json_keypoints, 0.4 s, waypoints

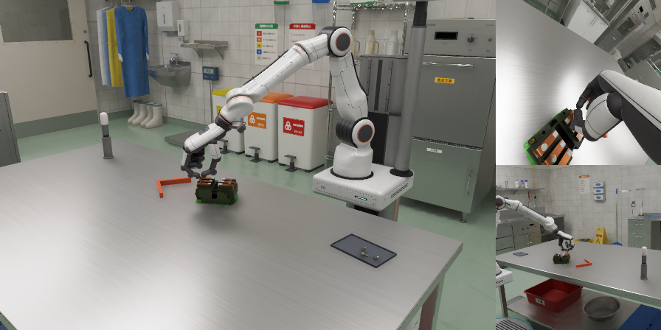R 621 -285 86, -1 -7 -100, 80 -59 3, 0, tips 24 55 154, 26 78 157, 9 62 101, -14 58 90, -30 56 81. Base. Camera 1534 720 598, -72 -62 -33, -65 76 -1
{"arm": {"points": [622.1, -276.6, 205.6, 613.1, -278.7, 85.5, 629.2, -290.6, 86.2], "thumb": [24.5, 54.7, 154.3], "index": [26.0, 78.2, 156.9], "middle": [9.0, 61.6, 101.3], "ring": [-13.9, 58.0, 90.2], "little": [-30.2, 55.6, 81.1]}, "base": [0.0, 0.0, 0.000]}

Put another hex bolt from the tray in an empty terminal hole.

{"arm": {"points": [627.4, -274.2, 205.9, 614.4, -275.5, 86.2, 626.6, -291.3, 86.7], "thumb": [24.7, 55.7, 153.8], "index": [26.0, 76.8, 156.2], "middle": [9.0, 61.9, 100.9], "little": [-30.0, 55.6, 81.0]}, "base": [0.0, -0.1, 0.000]}
